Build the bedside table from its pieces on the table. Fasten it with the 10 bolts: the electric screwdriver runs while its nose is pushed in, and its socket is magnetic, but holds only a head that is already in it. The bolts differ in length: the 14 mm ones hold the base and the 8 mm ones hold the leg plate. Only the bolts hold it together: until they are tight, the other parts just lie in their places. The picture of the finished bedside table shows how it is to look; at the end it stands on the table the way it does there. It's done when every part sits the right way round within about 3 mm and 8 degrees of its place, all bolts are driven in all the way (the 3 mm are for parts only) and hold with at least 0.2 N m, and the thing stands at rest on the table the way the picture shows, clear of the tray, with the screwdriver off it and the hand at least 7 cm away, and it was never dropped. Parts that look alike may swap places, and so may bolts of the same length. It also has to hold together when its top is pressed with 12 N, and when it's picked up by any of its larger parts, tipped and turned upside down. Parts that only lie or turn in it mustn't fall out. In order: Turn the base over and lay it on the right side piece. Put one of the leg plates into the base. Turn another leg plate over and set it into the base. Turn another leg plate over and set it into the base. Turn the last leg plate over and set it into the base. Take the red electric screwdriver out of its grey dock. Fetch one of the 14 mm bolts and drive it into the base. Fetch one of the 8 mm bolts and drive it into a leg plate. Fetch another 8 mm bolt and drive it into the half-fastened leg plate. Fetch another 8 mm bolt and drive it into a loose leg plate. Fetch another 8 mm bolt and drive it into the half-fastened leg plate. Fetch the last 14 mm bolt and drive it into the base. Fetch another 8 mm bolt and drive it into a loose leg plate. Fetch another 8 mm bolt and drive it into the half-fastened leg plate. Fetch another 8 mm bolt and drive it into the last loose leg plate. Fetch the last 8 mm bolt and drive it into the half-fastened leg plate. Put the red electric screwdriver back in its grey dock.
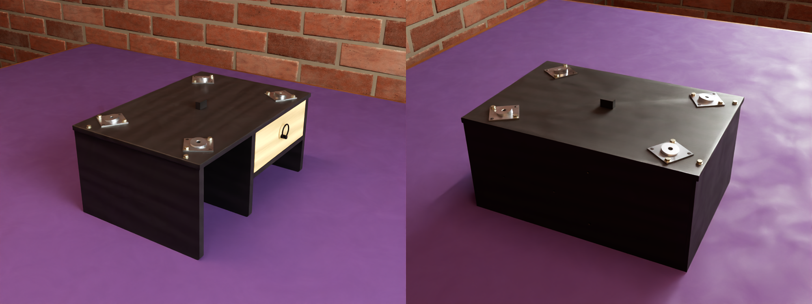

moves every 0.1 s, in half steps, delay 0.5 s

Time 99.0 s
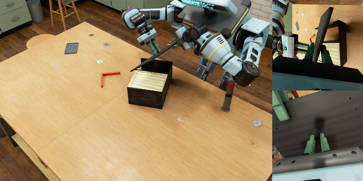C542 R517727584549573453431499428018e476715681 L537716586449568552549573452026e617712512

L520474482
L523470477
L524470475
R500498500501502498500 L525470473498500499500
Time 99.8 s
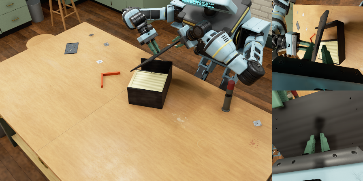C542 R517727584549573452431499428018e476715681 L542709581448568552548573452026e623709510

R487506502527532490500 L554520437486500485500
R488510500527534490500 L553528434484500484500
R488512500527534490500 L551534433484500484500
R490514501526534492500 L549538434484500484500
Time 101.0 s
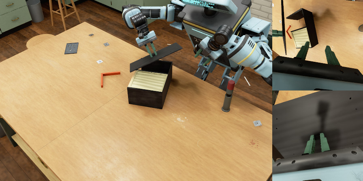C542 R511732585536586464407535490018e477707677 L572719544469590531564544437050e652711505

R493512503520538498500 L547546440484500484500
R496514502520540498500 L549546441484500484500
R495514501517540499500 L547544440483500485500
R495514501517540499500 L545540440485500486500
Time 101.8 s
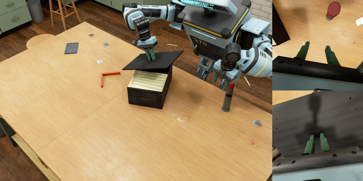C542 R508739585524594476424533555018e477703672 L593740518492599509571512430050e670716508

R496514502515542502500
R496514502515542502500
R496514502514542504500 L500500500
R496516502511542504500
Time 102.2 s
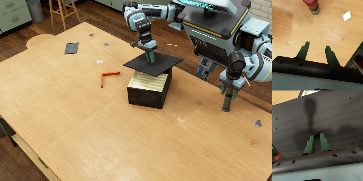C542 R507743586517597482445525580018e478700669 L601746508500600501571501430050e674717509

R496514502511542504500
R496514502511542504500
R497514501510540506500
R498518503510538506500e505488484
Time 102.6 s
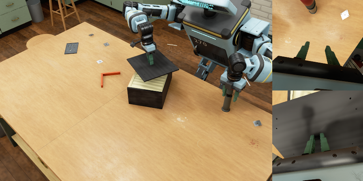C542 R506747586510599488475514596018e479698666 L601747507500600500571500430050e674717509

R498520503509532505500
R499526502505522503500
R500532500503512502500
R498524499
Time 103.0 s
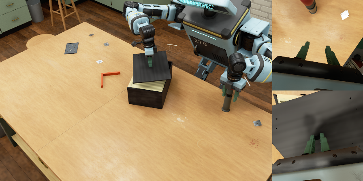C542 R506750587504600494507505600018e480697663 L601747507500600500571500430050e674717509

R500514500
R502506501
hold
hold
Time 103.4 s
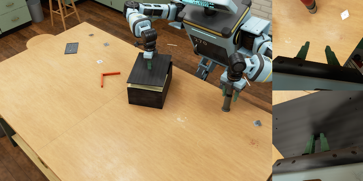C542 R505756587500600499528501596018e480697660 L601747507500600500571500430050e674716509

hold
hold
hold
hold
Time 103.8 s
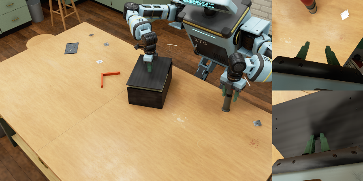C542 R505759587499600500529501596018e480698660 L601747507500600500571500430050e674716509

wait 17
R500500500
R501504498
R501508498501502498500
R500510500
R500510500
R502508501
R502504501
hold
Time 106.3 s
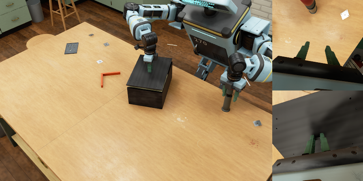C542 R505760587500600500529500596018e480699659 L601747507500600500571500430050e674716509

R500500500
hold
hold
hold
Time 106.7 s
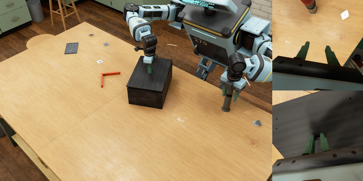C542 R505762587500600500529500596018e480700659 L601747507500600500571500430050e674716509

hold
hold
hold
hold
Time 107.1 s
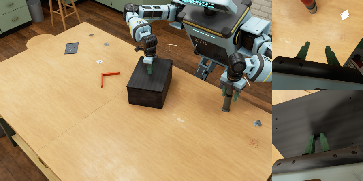C542 R505763587500600500529500596018e480700659 L601747507500600500571500430050e674716509

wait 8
R501498498
hold
hold
R501500498
R501502498
R500504500
hold
R500502500
R500502500
R500502500
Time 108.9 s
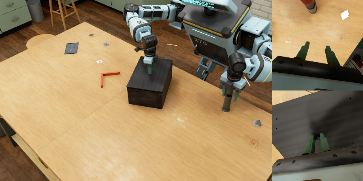C542 R506763586500600500529500596018e480700659 L601747507500600500571500430050e674716509

R500502500
R500502500
hold
hold
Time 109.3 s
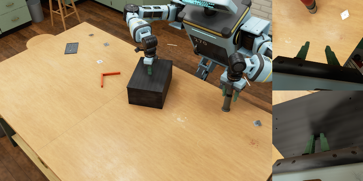C542 R505764587500600500529500596018e480700659 L601747507500600500571500430050e674716509

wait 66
R500500500500500500515
hold
hold
hold
R500498500
R500494500
R499486502
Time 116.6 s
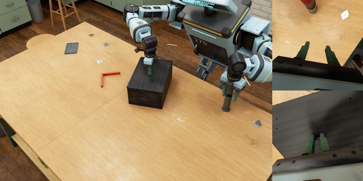C542 R505764587500600500529500596029e480701659 L601747507500600500571500430050e674716509

R493474508500498500503
R481466517500494500500
R462468536500490500496
R445474553500484500500 L500500500
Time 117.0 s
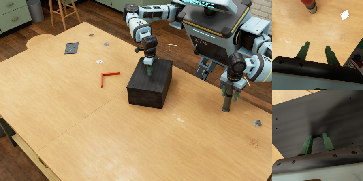C542 R505763587500600500529500596033e480700659 L601747507500600500571500430050e674716509

R432484567500480500500
R428494571500480500500e495506583
R426500570500480500500
R427504568500480500500
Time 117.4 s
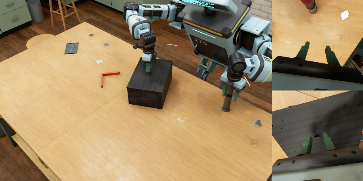C542 R501757591500600500525500597033e479698665 L601747507500600500571500430050e675716509

R425510567502480501500
R424516569502478501500
R424518569500478500500e510514562
R423520571500480500500
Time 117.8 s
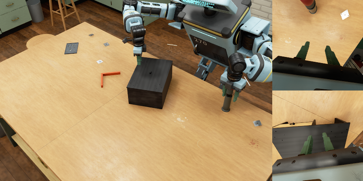C542 R485755606500600499510500599032e478700683 L601747507500600500571500430050e675716509

R426522570499480502500
R426526570502478501500
R427522568502478501500
R427526568500478500500
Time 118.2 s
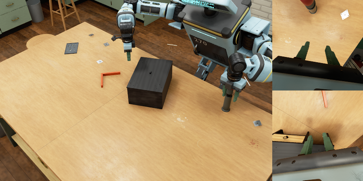C542 R469758621500600500494500600032e479704698 L601747507500600500571500430050e675716510

R427528568499480502500
R429530569499480502500
R431532566500478500500
R429536565502478501500
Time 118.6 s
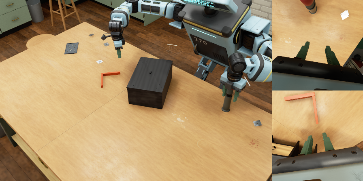C542 R452763637500600500478500598032e482708708 L601747507500600500571500430050e675715510

R430540563501478503500
R433546562499480502500e495506492
R438552558500480500500
R444554551499482502500
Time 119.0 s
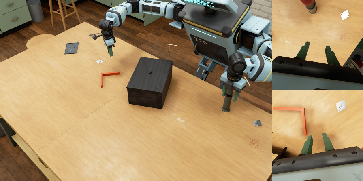C542 R436770652501600500462501593032e484711712 L601747507500600500571500430050e675715510

R459554538501486503500
R472544523502490501500
R488532509
R497520501
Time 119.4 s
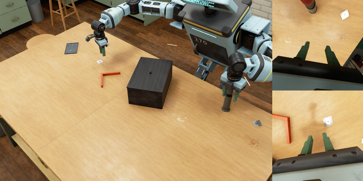C542 R421780666501600500448501586032e483713710 L601747507500600500571500430050e675715510

R500508500
hold
hold
hold
